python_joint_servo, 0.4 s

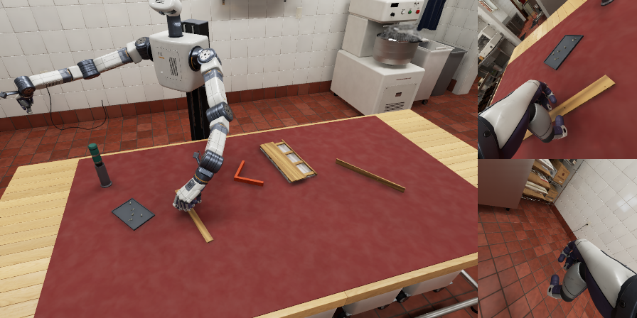R joints 66 45 -49 40 18 -88 86, 615 -658 92, -2 -10 -99, -12 -99 10, 17, tips 17 24 106, 17 69 108, 6 44 74, -10 40 66, -21 39 60. L joints 53 39 -10 32 62 -69 -61, 661 529 9, 0 0 -100, -89 46 0, 16, tips 17 -25 107, 17 -69 108, 6 -43 74, -10 -40 66, -21 -39 59. Torso joints 630. Base. Camera 1239 1114 833, -69 -42 -59, -52 85 0
right.servo_j([1.147, 0.778, -0.851, 0.693, 0.321, -1.538, 1.503])
right.gripper.move(0.017)
right.move_thumb(0.017, 0.024, 0.106)
right.move_index(0.017, 0.069, 0.108)
right.move_middle(0.006, 0.044, 0.074)
right.move_ring(-0.010, 0.040, 0.066)
right.move_little(-0.021, 0.039, 0.060)
left.servo_j([0.926, 0.677, -0.174, 0.563, 1.090, -1.205, -1.064])
left.gripper.move(0.016)
left.move_thumb(0.017, -0.025, 0.107)
left.move_index(0.017, -0.069, 0.108)
left.move_middle(0.006, -0.043, 0.074)
left.move_ring(-0.010, -0.040, 0.066)
left.move_little(-0.021, -0.039, 0.059)
torso.move(0.630)
base.move(0.000, 0.000, 0.000)

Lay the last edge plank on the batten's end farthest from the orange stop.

right.move_little(-0.022, 0.039, 0.060)
left.servo_j([0.936, 0.661, -0.171, 0.502, 1.092, -1.174, -1.107])
left.gripper.move(0.027)
left.move_thumb(0.016, -0.018, 0.107)
left.move_index(0.016, -0.077, 0.108)
